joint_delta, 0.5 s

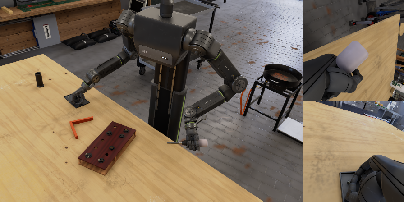R joints -39 12 25 105 20 -31 41, 270 -418 760, 29 24 -93, 63 -78 0, 0, tips 15 33 90, 16 44 91, 6 36 59, -8 34 53, -18 33 47. L joints -37 39 -23 115 -58 -63 -102, 308 352 857, 95 30 12, 2 -43 90, 0, tips 29 -53 86, 17 -30 59, 5 -29 59, -8 -25 55, -18 -25 53. Torso joints 818. Base. Camera 1280 594 1787, -73 -37 -57, -50 86 8

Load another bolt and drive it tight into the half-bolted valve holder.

R486500511539503474506500t500502500i500498499m500500501r500500500l499500501 L499501501503504500497500t499499499i501491488m500491490r499490488l500492484 B500500500
